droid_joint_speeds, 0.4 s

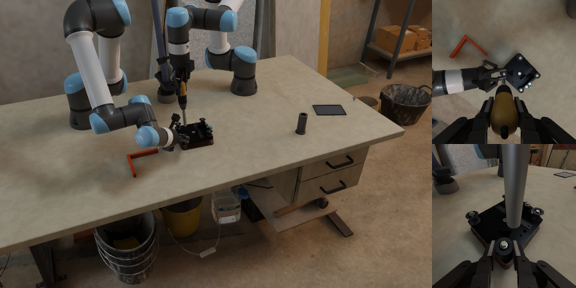R joints 6 27 110 95 45 -141, 446 -73 821, -55 65 -53, 77 64 0, 27. L joints 39 15 82 97 90 -100, 437 -63 1048, 0 1 -100, -64 77 1, 34. Camera 1672 -469 1715, -74 33 -59, 40 91 1

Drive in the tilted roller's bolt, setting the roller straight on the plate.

[0.00, 0.00, 0.00, 0.00, 0.00, 0.00, 1.00, -0.03, 0.03, 0.11, 0.09, -0.15, -0.04, 0.71]
